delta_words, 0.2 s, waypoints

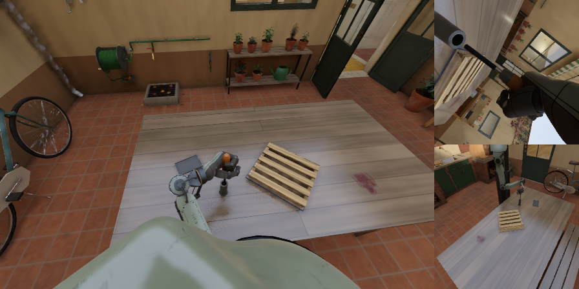R 107 575 351, 99 5 -14, 14 4 99, 0, tips 44 76 123, 27 49 77, 7 48 77, -13 45 71. Base. Head 50 50. Camera 845, 0 77 64, 100 0 0

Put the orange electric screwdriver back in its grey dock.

R left 1 down 6 tipaway 0t499502499i501508494m500507496r499502498 B500500500 E499500
